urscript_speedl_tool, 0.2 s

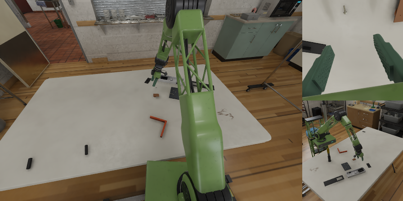R 17 678 834, -26 96 -4, 16 0 -99, 70. Base. Head 2 48. Camera 747, 0 74 67, 100 0 0

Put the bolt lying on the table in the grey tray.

speedl(in_tool([0.028, -0.003, 0.002, 0.04, 0.20, 0.08]), a=5)
rq_move(131)
set_base([0.000, 0.000, 0.00])
set_head([0.00, 0.00])
